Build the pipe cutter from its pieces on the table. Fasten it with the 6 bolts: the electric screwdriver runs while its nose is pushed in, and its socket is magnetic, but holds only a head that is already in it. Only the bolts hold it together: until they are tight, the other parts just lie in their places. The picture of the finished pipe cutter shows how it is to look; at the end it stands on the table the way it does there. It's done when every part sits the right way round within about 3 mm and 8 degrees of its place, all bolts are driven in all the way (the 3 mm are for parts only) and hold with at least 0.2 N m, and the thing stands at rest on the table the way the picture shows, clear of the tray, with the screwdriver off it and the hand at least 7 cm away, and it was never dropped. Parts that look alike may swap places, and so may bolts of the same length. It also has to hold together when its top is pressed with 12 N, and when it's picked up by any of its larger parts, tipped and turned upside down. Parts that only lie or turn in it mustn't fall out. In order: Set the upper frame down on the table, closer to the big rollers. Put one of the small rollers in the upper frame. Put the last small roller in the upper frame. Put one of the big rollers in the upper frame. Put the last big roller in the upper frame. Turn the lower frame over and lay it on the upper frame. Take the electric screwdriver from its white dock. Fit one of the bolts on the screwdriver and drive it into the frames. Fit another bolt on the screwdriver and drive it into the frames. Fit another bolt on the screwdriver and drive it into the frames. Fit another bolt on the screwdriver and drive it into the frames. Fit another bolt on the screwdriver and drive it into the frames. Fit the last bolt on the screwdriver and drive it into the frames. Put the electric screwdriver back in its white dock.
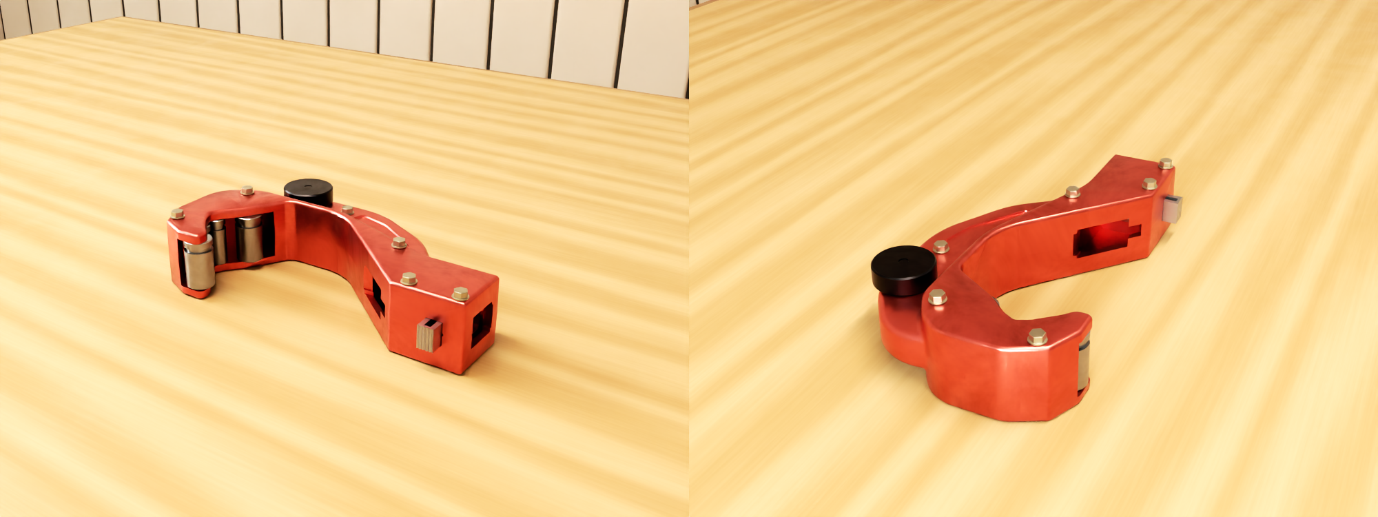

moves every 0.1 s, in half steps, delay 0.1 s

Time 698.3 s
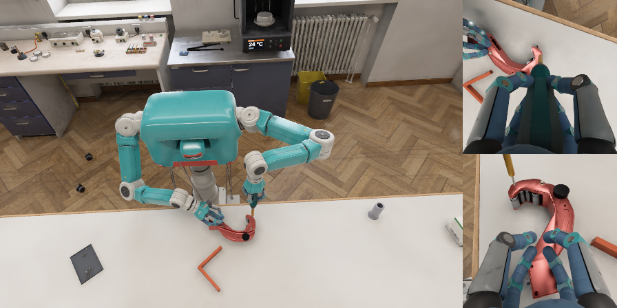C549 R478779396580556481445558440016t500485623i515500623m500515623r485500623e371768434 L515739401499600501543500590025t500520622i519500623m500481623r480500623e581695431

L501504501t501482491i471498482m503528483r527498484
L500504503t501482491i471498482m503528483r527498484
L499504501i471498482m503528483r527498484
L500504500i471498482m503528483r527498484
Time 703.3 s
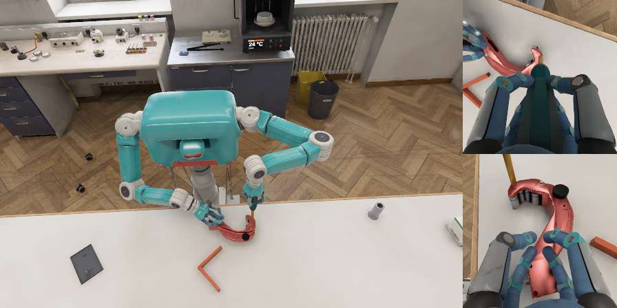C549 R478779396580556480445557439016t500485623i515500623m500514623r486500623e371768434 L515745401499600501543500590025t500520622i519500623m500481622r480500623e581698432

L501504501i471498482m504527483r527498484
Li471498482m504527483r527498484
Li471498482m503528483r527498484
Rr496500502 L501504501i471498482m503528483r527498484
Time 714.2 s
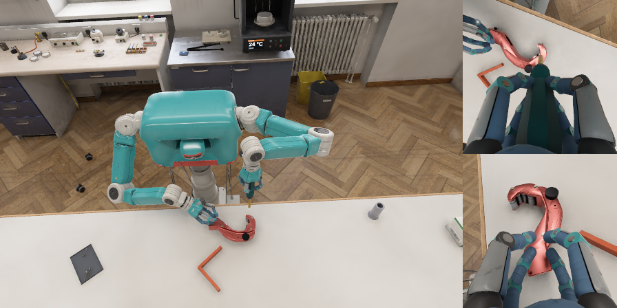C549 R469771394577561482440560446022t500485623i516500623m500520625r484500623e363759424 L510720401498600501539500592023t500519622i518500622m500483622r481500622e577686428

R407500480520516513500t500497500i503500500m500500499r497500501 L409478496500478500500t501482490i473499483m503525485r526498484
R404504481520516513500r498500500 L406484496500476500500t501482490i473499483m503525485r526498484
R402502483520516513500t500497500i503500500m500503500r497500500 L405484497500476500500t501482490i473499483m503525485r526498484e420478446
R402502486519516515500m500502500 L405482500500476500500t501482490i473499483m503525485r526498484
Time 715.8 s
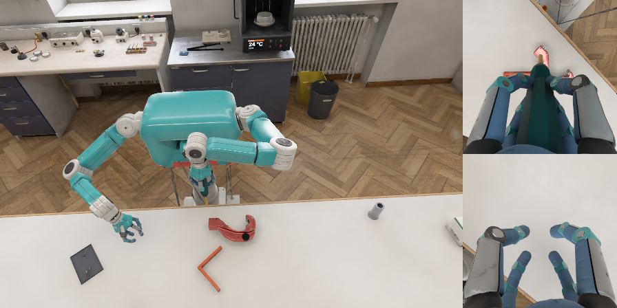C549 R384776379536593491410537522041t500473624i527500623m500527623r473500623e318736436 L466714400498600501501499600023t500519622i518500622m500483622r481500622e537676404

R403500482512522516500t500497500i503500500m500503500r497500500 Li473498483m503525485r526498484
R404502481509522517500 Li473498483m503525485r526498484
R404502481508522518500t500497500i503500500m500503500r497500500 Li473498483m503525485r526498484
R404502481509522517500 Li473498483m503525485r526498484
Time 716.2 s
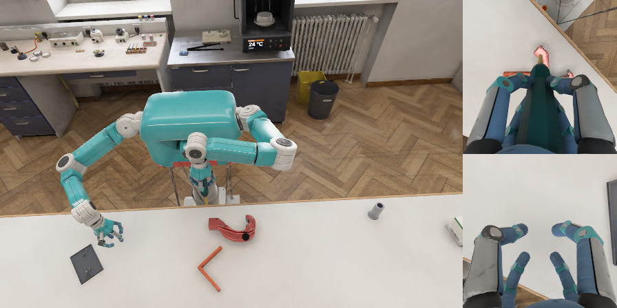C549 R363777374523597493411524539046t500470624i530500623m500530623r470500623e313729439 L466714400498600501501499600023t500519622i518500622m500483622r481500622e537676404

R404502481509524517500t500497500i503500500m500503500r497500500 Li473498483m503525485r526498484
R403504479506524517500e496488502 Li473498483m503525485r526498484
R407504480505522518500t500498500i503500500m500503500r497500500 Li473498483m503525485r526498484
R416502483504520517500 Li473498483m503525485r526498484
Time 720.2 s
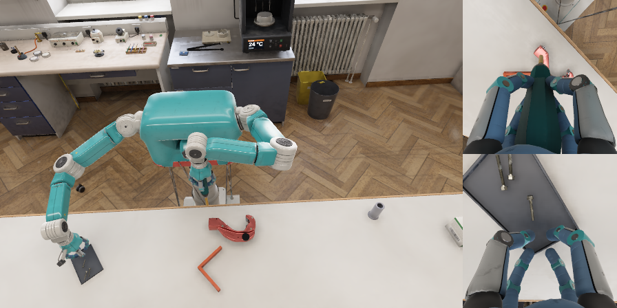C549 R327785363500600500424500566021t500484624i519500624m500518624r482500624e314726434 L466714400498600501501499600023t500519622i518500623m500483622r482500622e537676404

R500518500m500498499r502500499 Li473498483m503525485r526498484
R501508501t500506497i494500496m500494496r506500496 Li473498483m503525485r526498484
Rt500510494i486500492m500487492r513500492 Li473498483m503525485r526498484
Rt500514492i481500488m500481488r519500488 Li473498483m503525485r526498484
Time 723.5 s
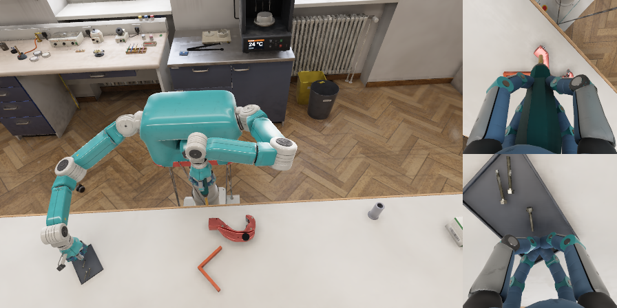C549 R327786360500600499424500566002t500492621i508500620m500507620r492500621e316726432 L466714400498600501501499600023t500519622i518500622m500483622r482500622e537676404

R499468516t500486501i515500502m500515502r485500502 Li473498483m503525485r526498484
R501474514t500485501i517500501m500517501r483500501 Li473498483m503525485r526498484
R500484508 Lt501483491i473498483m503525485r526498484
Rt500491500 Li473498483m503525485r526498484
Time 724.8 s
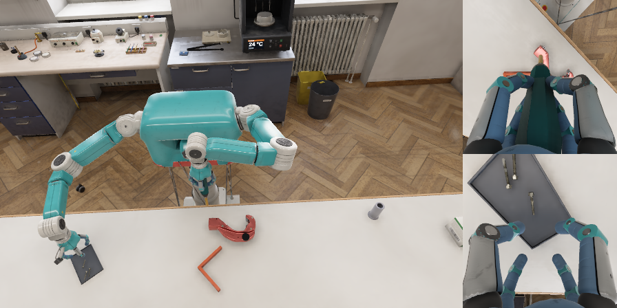C549 R327779363500600500424500566055t500466623i534500623m500534623r465500624e313723435 L466714400498600501501499600023t500519622i518500622m500483622r482500622e537676404

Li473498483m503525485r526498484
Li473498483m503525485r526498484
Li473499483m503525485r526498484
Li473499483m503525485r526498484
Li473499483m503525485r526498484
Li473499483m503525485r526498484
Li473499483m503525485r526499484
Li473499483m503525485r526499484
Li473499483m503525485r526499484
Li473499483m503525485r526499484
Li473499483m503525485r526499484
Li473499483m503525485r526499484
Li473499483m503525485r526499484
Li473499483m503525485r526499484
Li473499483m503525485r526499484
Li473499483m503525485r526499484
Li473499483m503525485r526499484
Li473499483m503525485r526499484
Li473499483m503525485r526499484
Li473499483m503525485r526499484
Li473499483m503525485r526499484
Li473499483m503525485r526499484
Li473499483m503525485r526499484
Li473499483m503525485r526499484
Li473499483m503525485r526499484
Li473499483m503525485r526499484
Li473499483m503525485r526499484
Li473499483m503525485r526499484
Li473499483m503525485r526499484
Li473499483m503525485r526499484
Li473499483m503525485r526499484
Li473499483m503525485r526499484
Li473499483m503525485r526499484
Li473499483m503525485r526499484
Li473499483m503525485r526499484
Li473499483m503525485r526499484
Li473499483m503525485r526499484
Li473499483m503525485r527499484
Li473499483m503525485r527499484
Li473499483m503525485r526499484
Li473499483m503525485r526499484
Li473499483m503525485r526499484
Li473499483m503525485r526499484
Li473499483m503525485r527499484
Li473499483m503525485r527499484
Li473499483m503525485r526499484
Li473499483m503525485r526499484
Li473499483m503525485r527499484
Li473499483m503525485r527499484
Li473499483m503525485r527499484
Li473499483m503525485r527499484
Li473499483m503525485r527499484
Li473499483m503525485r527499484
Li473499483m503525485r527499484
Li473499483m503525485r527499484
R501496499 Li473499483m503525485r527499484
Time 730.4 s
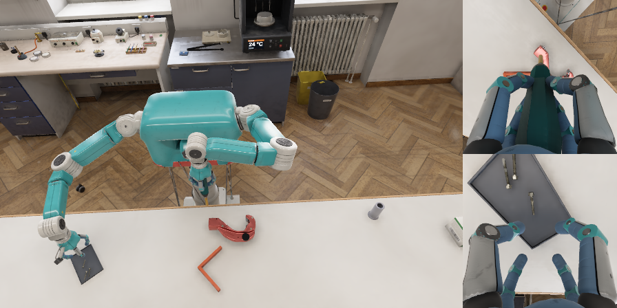C549 R327779363500600500424500566055t500466623i534500623m500534623r465500624e313723435 L466714400498600501501499600023t500519622i518500622m500483622r482500622e537676404

R505494488500496500500 L501490501i473499483m503525485r527499484
R509494478500494500500 L503490500499500499500i473499483m503525485r527499484
R513494471500492500500 Li473499483m503525485r527499484
R511492470500490500500 Li473499483m503525485r527499484
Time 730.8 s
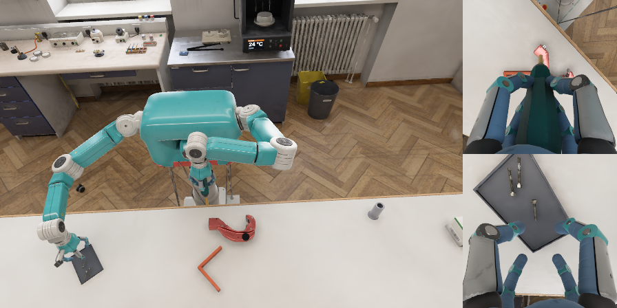C549 R328779360500600500423500563055t500466623i534500623m500534623r465500624e314723432 L466713399498600500501500600023t500519622i518500622m500483622r482500622e537675404

R510492474500492500500 Li473499483m503525485r527499484
R508494483500494500500 Li473499483m503525485r527499484
Li473499483m503525485r527499484
Li473499483m503525485r527499484
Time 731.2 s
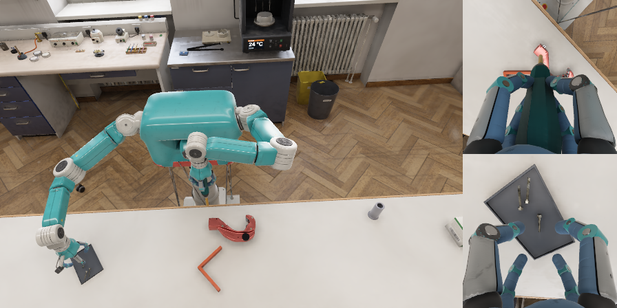C549 R330779355500600500419500559055t500466623i534500623m500534623r465500624e319723426 L466713399498600500501500600023t500519622i518500622m500483622r482500622e537675404

Li473499483m503525485r527499484
L500494503i473499483m503525485r527499484
Li473499483m503525485r527499484
Li473499483m503525485r527499484
Li473499483m503525485r527499484
Li473499483m503525485r527499484
Li473499483m503525485r527499484
Li473499483m503525485r527499484
Li473499483m503525485r527499484
Li473499483m503525485r527499484
Li473499483m503525485r527499484
Li473499483m503525485r527499484
Li473499483m503525485r527499484
Li473499483m503525485r527499484
Li473499483m503525485r527499484
Li473499483m503525485r527499484
Li473499483m503525485r527499483
Li473499483m503525485r527499483
Li473499483m503525485r527499484
Li473499483m503525485r527499484
Li473499483m503525485r527499483
Li473499483m503525485r527499483
Li473499483m503525485r527499483
Rt500503500i496500500m500497500r504500500 Li473499483m503525485r527499484
R500506500t500505500i495500500m500495500r506500500 Li473499483m503525485r527499484
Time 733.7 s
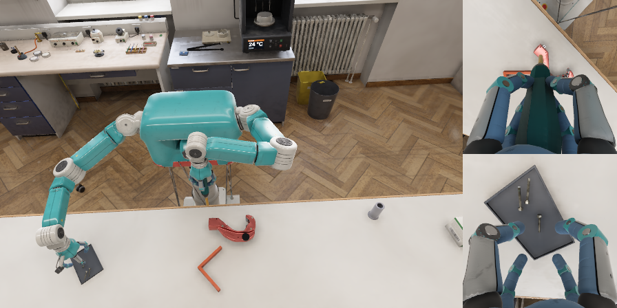C549 R330779355500600500419500559055t500466623i534500623m500534623r465500624e319723426 L466713399498600500501500600023t500519622i518500622m500483622r482500622e537675404

R500518500t500508500i492500500m500492500r509500500 Li473499483m503525485r527499483
R499526501t500512500i488500500m500488500r513500500 Li473499483m503525485r527499483
R499528501499500501500t500512500i488500500m500488500r513500500 Li473499483m503525485r527499483
R501528501t500504499i495500498m500496498r505500498 Li473499483m503525485r527499483
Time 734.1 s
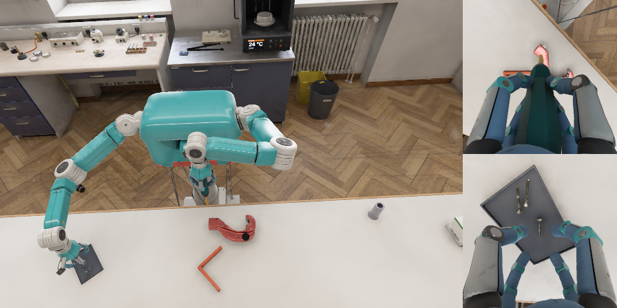C549 R330782354500600500419500559040t500474623i527500623m500527623r473500624e320725426 L466713399498600500501500600023t500519622i518500622m500483622r482500622e537675404

R500526503t500513494i480500491m500481491r520500490 Li473499483m503525485r527499483
R500520503t500523486i467500478m500467478r533500477e506518503 Li473499483m503525485r527499483
R500516503t500530479i461500467m500461468r539500467 Li473499483m503525485r527499483
R500510503t500520485i473500477m500473477r527500477 Li473499483m503525485r527499483
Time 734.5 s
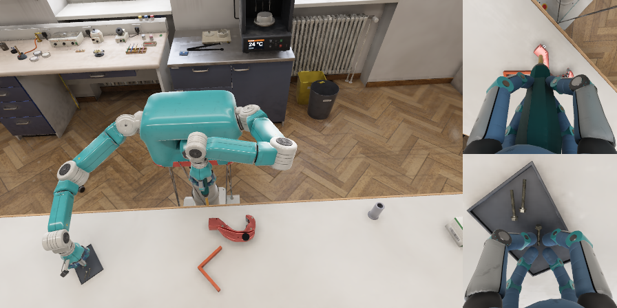C549 R330789354500600500419500559005t500490618i507500616m500508616r494500616e321728426 L466713399498600500501500600023t500519622i518500622m500483622r482500622e537675404

R499506501t500516489i477500482m500476482r523500482 Li473499483m503525485r527499483
Rt500514490i479500484m500478484r521500484 Li473499483m503525485r527499483
Rt500513492i481500486m500479486r519500486 Li473499483m503525486r527499484
Rt500510494i484500489m500482489r517500489 Li473499483m503525486r527499484
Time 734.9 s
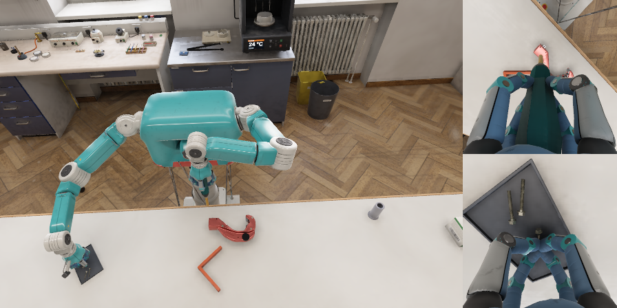C549 R330791354499600500419500559000t500493617i505500616m500506616r496500616e322729426 L466713399498600500501500600023t500519622i518500622m500483622r482500622e537675404

Rt500490506i512500507m500510507r488500507 Li473499483m503525485r527499483
Rm500510506 Li473499483m503525485r527499484
Li473499483m503525485r527499484
R500500503i511500505r493500503 Li473499483m503525485r527499484
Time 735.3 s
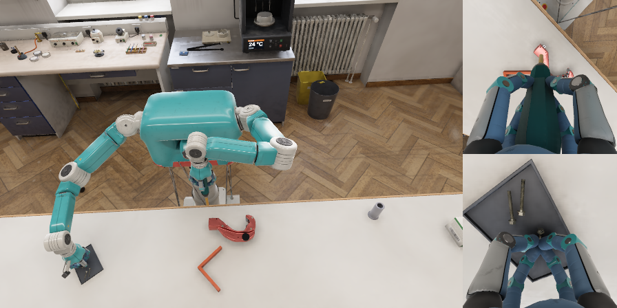C549 R330791354499600499419500559012t500487622i508500619m500512621r490500620e321729426 L466713399498600500501500600023t500519622i518500623m500483622r482500622e537675404

Ri504500501 Li473499483m503525485r527499484
Rt500502501i498500501m500498501r502500501 Li473499483m503525485r527499484
Rt500504500i496500500m500496500r504500500 Li473499483m503525485r527499484
Rt500505500i495500500m500495500 Li473499483m503525484r527499483
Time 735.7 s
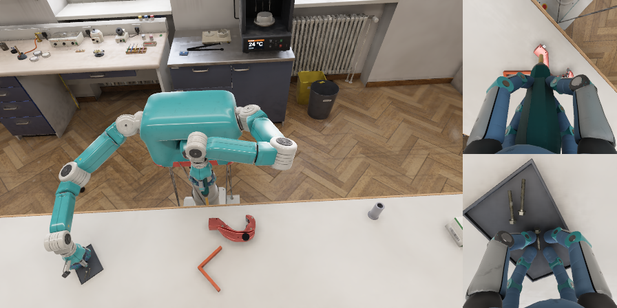C549 R330791354499600499419500559017t500485623i516500623m500515623r485500623e321729426 L466713399498600500501500600023t500519622i518500623m500483622r482500622e537675404

Rt500505500i494500500m500494500r505500500 Li473499483m503525484r527499483
Rt500505500i495500500m500495500r505500500 Li473499483m503525484r527499483
Rt500505500i495500500m500495500 Li473499483m503525485r527499483
Rt500505500i495500500m500495500r505500500 Li473499483m503525485r527499483
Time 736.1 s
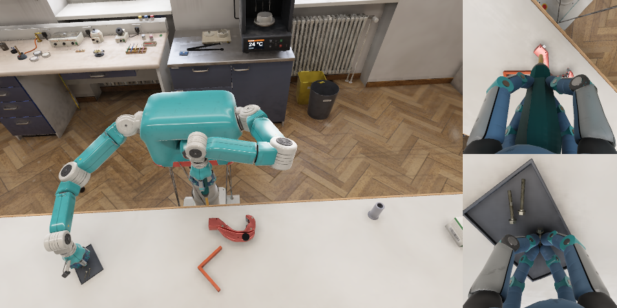C549 R330791354499600499419500559005t500491623i510500623m500509623r490500623e321729426 L466713399498600500501500600023t500519622i518500623m500483622r482500622e537675404

Rt500499500i499500500m500498500r505500500 Li473499483m503525485r527499483
Ri500500499m500500499r506500499 Li473499483m503525485r527499483
Rt500506497i492500496m500492496r507500496 Li473499483m503525485r527499483
Rt500509496i489500494m500489494r509500494 Li473499483m503525485r527499483
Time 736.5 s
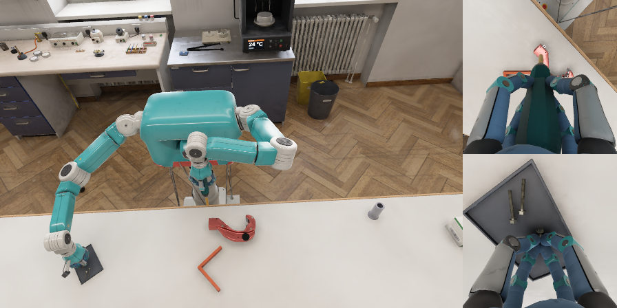C549 R330791355499600499419500559004t500491624i510500624m500508624r493500624e321729426 L466713400498600500501500600023t500519622i518500623m500483622r482500622e537675404

Rm500490495 Li473499483m503525485r527499483
Li473499483m503525485r527499483
Li473499483m503525485r527499483
Li473499483m503525485r527499483
Li473499483m503525485r527499483
Li473499483m503525484r527499483
Li473499483m503525484r527499483
R500496500 Li473499483m503525485r527499483
R499484501 Li473499483m503525485r527499483
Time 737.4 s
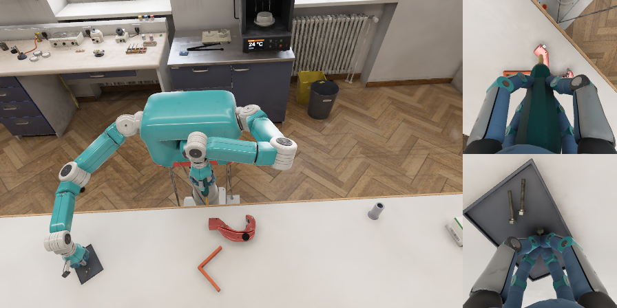C549 R330791354499600499419500559000t500493623i507500623m500507623r493500623e321729426 L466713399498600500501500600023t500519622i518500623m500483622r482500622e537675404

R500468503 Li473499483m503525484r527499483
R503446503m500490495 Li473499483m503525484r527499483
R507434504t500507496i490500495m500489494r510500494 Li473499483m503525484r527499483
R519430509500498497500t500508495i488500493m500488493r511500493 Li473499483m503525484r527499483
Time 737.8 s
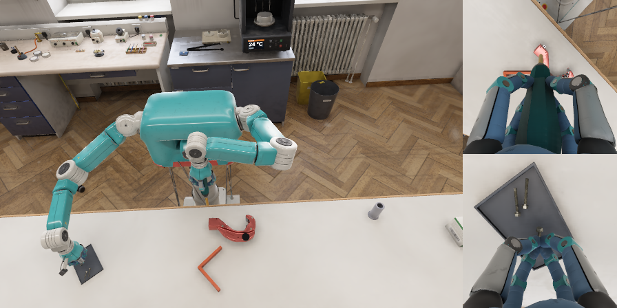C549 R330783355499600499419500559000t500493623i507500623m500506623r493500623e320727427 L466713399498600500501500600023t500519622i518500623m500483622r482500622e537675404

R533436517498494490500t500509495i487500493m500487492r513500492 Li473499483m503525484r527499483
R554448524493484480500t500510494i486500491m500486491r514500491 Li473499483m503525484r527499483
R571464532490476469500t500511494i485500491m500484491r515500491 Li473499483m503525484r527499483
R581480539488474465500t500512493i484500489m500483489r516500489 Li473499483m503525484r527499483
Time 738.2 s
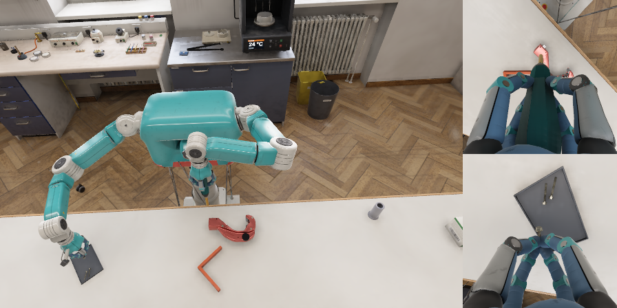C549 R340771358510599496415510552000t500494623i507500623m500506623r494500623e316722429 L466713399498600500501500600023t500519622i518500623m500483622r482500622e537675404

R586490543487474464500i483500489m500482489r517500489e486530539 Li473499483m503525484r527499483
R587492541484474467500t500513492i481500488m500481487r518500488 Li473499483m503525484r527499483
R587494538483476468500t500514491i480500487m500480486r520500487 Li473499483m503525484r527499483
R588496540483476468500i480500486r520500486 Li473499483m503525484r527499483
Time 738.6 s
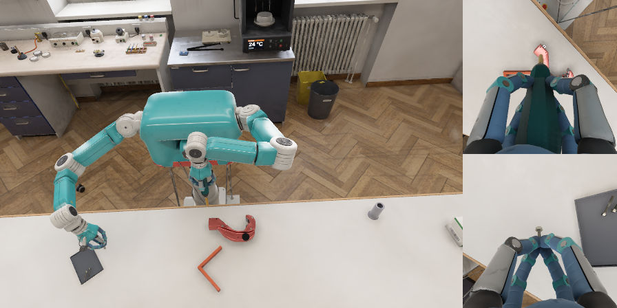C549 R359769367536593490413537532000t500494623i506500623m500506623r494500623e313728437 L466713399498600500501500600023t500519622i518500623m500483622r482500622e537675404

R591498542481476467500 Li473499483m503525484r527499483
R590496541479478467500 Li473499483m503525484r527499483
R591496540477480469500 Li473499483m503525484r527499483
R591494540476480470500 Li473499483m503525484r527499483
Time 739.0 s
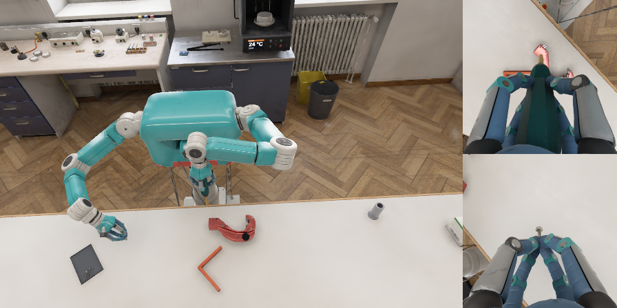C549 R379769375559580485421560510000t500494623i506500623m500506623r494500623e313736445 L466713399498600500501500600023t500519622i518500623m500483622r482500622e537675404

R590494541473480470500 Li473499483m503525484r527499483
R587494541473482470500e527560536 Li473499483m503525484r527499483
R588496542473484470500 Li473499483m503525484r527499483
R588496542472486472500 Li473499483m503525484r527499483
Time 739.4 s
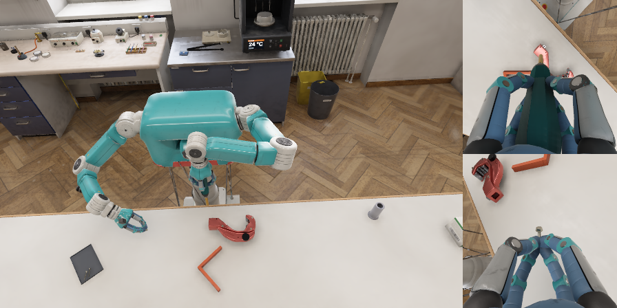C549 R399768383577561481436576486000t500494623i506500623m500506623r494500623e317747451 L466713399498600500501500600023t500519622i518500623m500483622r482500622e537675404

R587494544470486470500 Li473499483m503525484r527499483
R587494541470488470500 Li473499483m503525484r527499483
R588496540469490472500 Li473499483m503525484r527499483
R588496540468490473500 Li473499483m503525484r527499483
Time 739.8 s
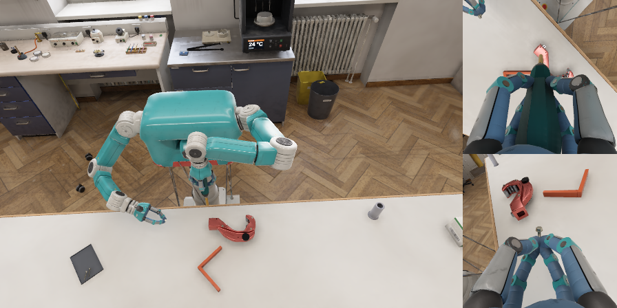C549 R419767392590538478456582463000t500494623i506500623m500506623r494500623e326760459 L466713399498600500501500600023t500519622i518500623m500483622r482500622e537675404

R590498541468492473500 Li473499483m503525484r527499483
R588498540467494470500 Li473499483m503525484r527499483
R588496537469496472500 Li473499483m503525484r527499483
R586496527472498477500 Li473499483m503525484r527499483
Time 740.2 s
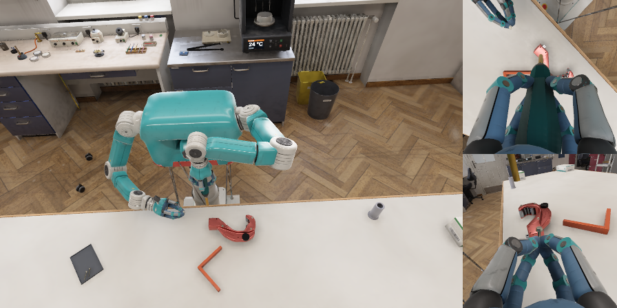C549 R438767400596513477475577441000t500494623i506500623m500506623r494500623e339771467 L466713399498600500501500600023t500519622i518500623m500483622r482500622e537675404

R584498514478498483500 Li473499483m503525484r527499483
R578500503487500491500e569524492 Li473499483m503525484r527499483
R571500497 Li473499483m503525484r527499483
R556500494500500500500 Li473499483m503525484r527499483
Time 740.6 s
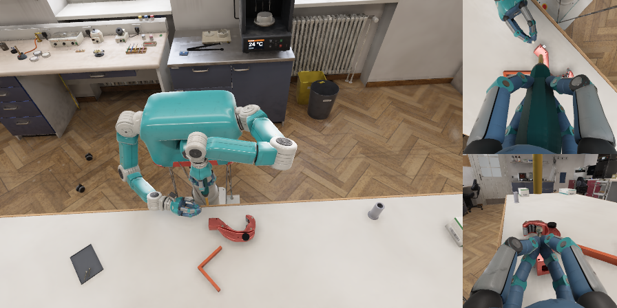C549 R456767402597499476484571431000t500494623i506500623m500506623r494500623e355777469 L466713399498600500501500600023t500519622i518500623m500483622r482500622e537675404

R538498494 Li473499483m503525484r527499483
R518498498 Li473499483m503525484r527499483
R506498500 Li473499483m503525484r527499483
Li473499483m503525484r527499483
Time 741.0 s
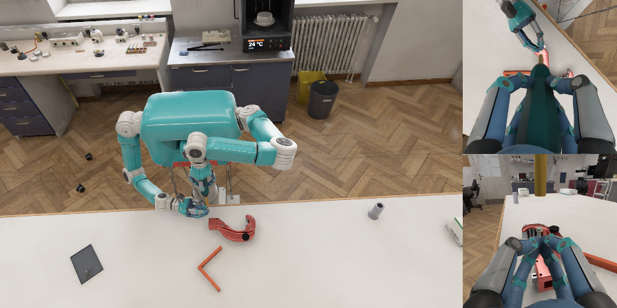C549 R463767401597499476484571431000t500495623i506500623m500506623r494500623e362779465 L466713399498600500501500600023t500519622i518500623m500483622r482500622e537675404

Li473499483m503525484r527499483
Li473499483m503525484r527499483
Li473499483m503525484r527499483
Li473499483m503525484r527499483
Li473499483m503525484r527499483
Li473499483m503525484r527499483
Li473499483m503525484r527499483
Li473499483m503525484r527499483
Li473499483m503525484r527499483
Li473499483m503525484r527499483
Li473499483m503525484r527499483
Li473499483m503525484r527499483
Li473499483m503525484r527499483
Li473499483m503525484r527499483
Li473499483m503525484r527499483
Li473499483m503525484r527499483
Li473499483m503525484
Lm503525484
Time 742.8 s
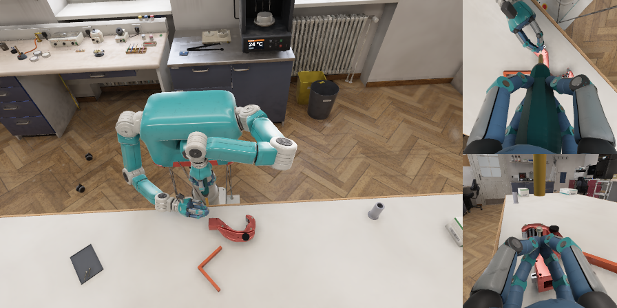C549 R463767401597499476484571432000t500494623i506500623m500506623r494500623e362779465 L466713399498600500501500600023t500519622i518500623m500483622r482500622e537675404

Lm503525484
Lm503525484
Lm503525484
Lm503525484
Lm503525484
Lm503525484
Lm503525484
Lm503525484
Lm503525484
Lm503525484
Lm503525484
Lm503525484
Lm503525484
Lm503525484
L500500503m503525484
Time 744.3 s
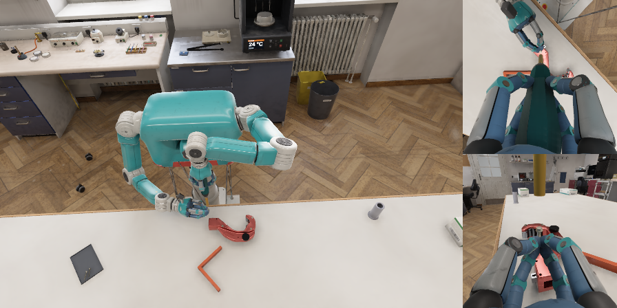C549 R463767401597499476484571432000t500494623i506500623m500506623r494500623e362779465 L466713399498600500501500600023t500519622i518500623m500483622r482500622e537675404

L499508504m503525484
L497516503m503525484
L499520501m503525484
L499520501m503525484
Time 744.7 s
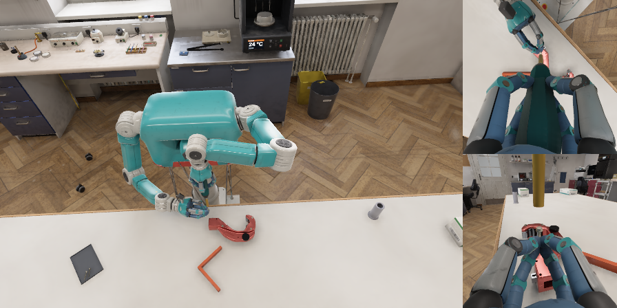C549 R463767401597499476484571432000t500495623i506500623m500506623r494500623e362779465 L466717400498600500501500600023t500519622i518500623m500483622r482500622e537677403

L500516503m503525484
L500512503m503525484
L500508503m503525484
R500496503 L500504503m503525484
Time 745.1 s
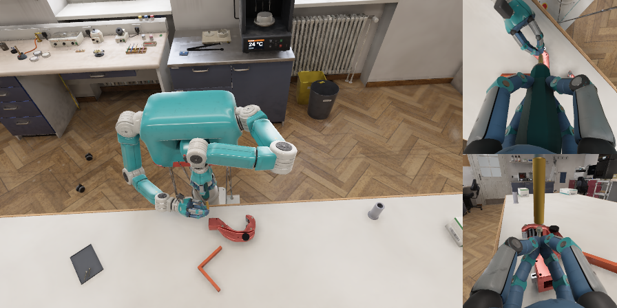C549 R463767401597499476484571432000t500494623i506500623m500506623r494500623e362779465 L466721400498600500501500600023t500519622i518500623m500483622r482500622e538680403

Lm503525484
Lm503525484
Lm503526484
Lm503526484
Lm503525484
Lm503525484
Lm503526484
Lm503526484
Lm503526484
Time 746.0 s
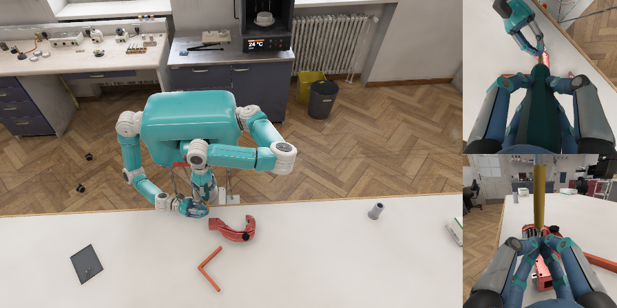C549 R463767401597499476484571432000t500494623i506500623m500506623r494500623e362779465 L466722400498600500501500600023t500519622i518500623m500483622r482500622e538680403

Lm503526484
Lm503526484
Lm503526484
Lm503526484
Lm503526484
Lm503526484
Lm503526484
Lm503526484
Lm503526484
L499498501m503526484
L499498501500484500500m503526484e499492501
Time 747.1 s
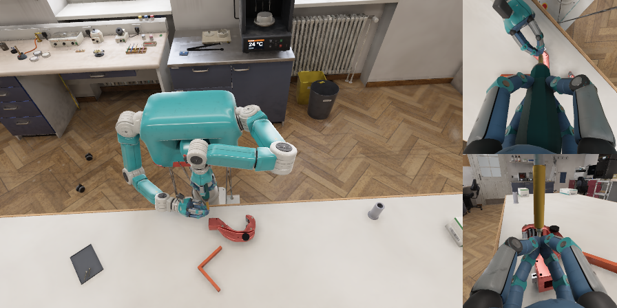C549 R463767401597499476484571432000t500494623i506500623m500506623r494500623e362779465 L466722400498600500501500600023t500519622i518500623m500483622r482500622e538680403

L499498501501454499500m503526484
L500496503500432500500m503526484
L500496503500426500500m503526484
L501494501500426500500m503526484
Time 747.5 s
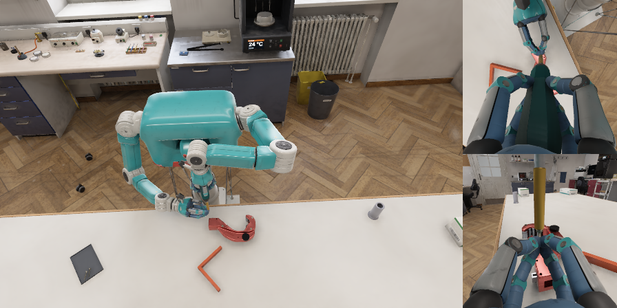C549 R463768401597500476484571432000t500495623i506500622m500506623r494500623e362778465 L466723400498600500465499594023t500519622i518500623m500483622r482500622e538678403

L499494501500426500500m503526484
L499496501500426500500m503526484e499478507
L500494503499426499500m503526484
L502494504499426499500m503526484
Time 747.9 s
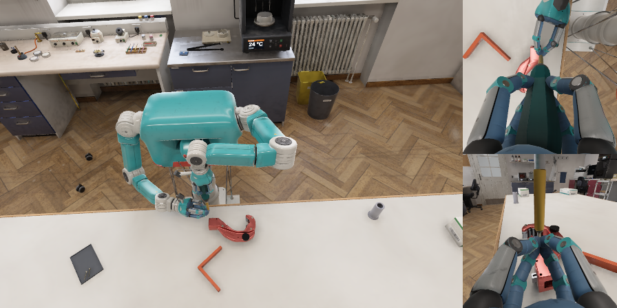C549 R463768401597499476484571432000t500495622i506500622m500506623r494500623e362779465 L466723400499600500421499561023t500519622i518500623m500483622r482500622e538675404

L500494503500426500500m503526484
L500494503500426500500m503526484
L500494503500426500500m503526484
L500494503500442500500m503526484
